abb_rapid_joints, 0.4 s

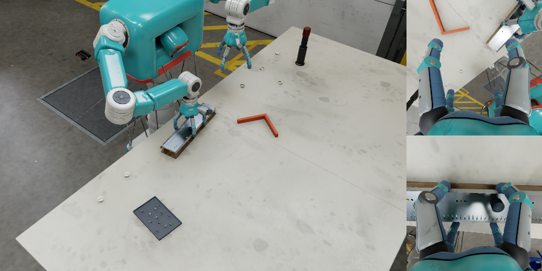R joints 65 52 -74 123 -107 85 29, 355 -182 35, -1 -1 -100, -58 -82 1, 103, tips 0 -60 124, 56 0 124, 0 57 123, -54 0 123. L joints 101 28 -63 89 -79 101 -7, 419 12 280, 0 0 -100, 0 -100 0, 126, tips 0 73 123, 73 0 123, 0 -73 123, -73 0 123. Torso joints 386. Base. Camera 1112 -1037 1091, -45 56 -70, 78 63 0
T_ROB_R: MoveAbsJ [65.0,52.4,-73.7,122.8,-107.0,84.6,28.7], vmax, fine, tool0;
T_ROB_R: g_MoveTo 103.5;
T_ROB_R: Set_thumb [0.0,-60.2,123.8];
T_ROB_R: Set_index [55.7,0.0,123.5];
T_ROB_R: Set_middle [0.0,56.7,123.3];
T_ROB_R: Set_ring [-53.7,0.0,123.4];
T_ROB_L: MoveAbsJ [101.4,28.5,-63.4,88.5,-78.6,101.2,-6.8], vmax, fine, tool0;
T_ROB_L: g_MoveTo 126.1;
T_ROB_L: Set_thumb [0.0,72.7,123.1];
T_ROB_L: Set_index [72.8,0.0,123.1];
T_ROB_L: Set_middle [0.0,-72.8,123.1];
T_ROB_L: Set_ring [-72.8,0.0,123.1];
Set_torso [385.8];
Set_base [0.0,0.0,0.0];

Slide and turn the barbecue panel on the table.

T_ROB_R: MoveAbsJ [64.8,52.6,-73.8,123.4,-107.5,84.3,28.3], vmax, fine, tool0;
T_ROB_R: g_MoveTo 105.8;
T_ROB_R: Set_thumb [0.0,-61.8,123.8];
T_ROB_R: Set_index [57.5,0.0,123.5];
T_ROB_R: Set_middle [0.0,58.7,123.4];
T_ROB_R: Set_ring [-55.7,0.0,123.7];
